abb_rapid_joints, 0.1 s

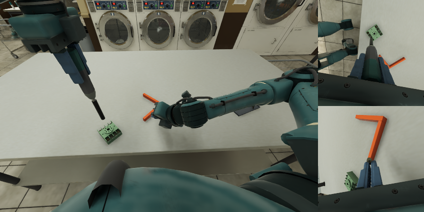R joints 79 54 -101 139 25 -63 -49, 413 -105 69, 66 33 -68, -26 -75 -61, 4. L joints 117 27 -87 95 -63 102 143, 411 79 298, -1 -2 -100, 95 -32 0, 28. Torso joints 285. Base. Head -17 46. Camera 107 -24 454, 66 -21 -72, -30 -95 0
T_ROB_R: MoveAbsJ [78.9,54.2,-100.9,139.4,24.9,-63.1,-48.9], vmax, fine, tool0;
T_ROB_R: g_MoveTo 3.7;
T_ROB_L: MoveAbsJ [117.2,27.3,-86.9,94.9,-63.1,101.8,142.6], vmax, fine, tool0;
T_ROB_L: g_MoveTo 28.4;
Set_torso [285.1];
Set_base [0.0,0.0,0.0];
Set_head [-17.5,45.9];

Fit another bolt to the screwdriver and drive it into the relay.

T_ROB_R: MoveAbsJ [79.0,48.5,-104.2,139.3,17.6,-66.1,-56.0], vmax, fine, tool0;
T_ROB_R: g_MoveTo 0.4;
T_ROB_L: MoveAbsJ [117.2,27.2,-86.8,94.8,-63.0,101.9,142.5], vmax, fine, tool0;
T_ROB_L: g_MoveTo 0.0;
Set_base [0.1,0.1,0.0];
